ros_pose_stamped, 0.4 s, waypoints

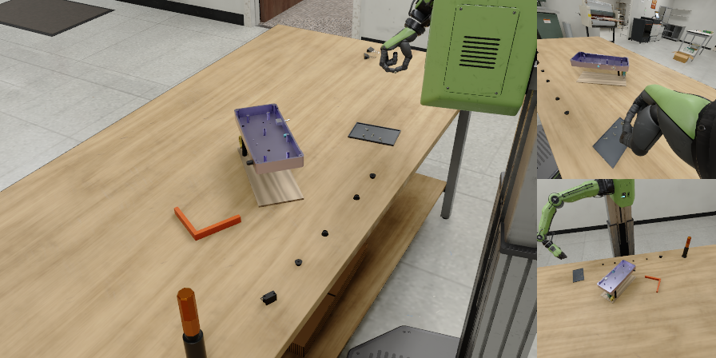R 246 -583 200, -14 39 -91, 97 24 -4, 0, tips 17 39 106, 19 51 108, 7 44 66, -10 42 59. Base. Camera 81 1007 937, 28 -76 -58, -95 -32 -4
pose: {position: {x: 0.2465, y: -0.5825, z: 0.2004}, orientation: {x: -0.604, y: -0.769, z: -0.113, w: 0.177}}
gripper: {position: 0.0000}
thumb: {thumb_x: 0.0173, thumb_y: 0.0390, thumb_z: 0.1058}
index: {index_x: 0.0193, index_y: 0.0514, index_z: 0.1077}
middle: {middle_x: 0.0066, middle_y: 0.0444, middle_z: 0.0661}
ring: {ring_x: -0.0101, ring_y: 0.0420, ring_z: 0.0587}
base: {forward: 0.0000, left: 0.0000, turn_left: 0.000}

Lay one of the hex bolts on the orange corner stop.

pose: {position: {x: 0.2726, y: -0.5672, z: 0.2038}, orientation: {x: -0.590, y: -0.781, z: -0.105, w: 0.175}}
thumb: {thumb_x: 0.0176, thumb_y: 0.0416, thumb_z: 0.1047}
index: {index_x: 0.0198, index_y: 0.0493, index_z: 0.1060}
middle: {middle_x: 0.0065, middle_y: 0.0444, middle_z: 0.0661}
ring: {ring_x: -0.0100, ring_y: 0.0412, ring_z: 0.0589}
base: {forward: 0.0000, left: 0.0000, turn_left: 0.179}
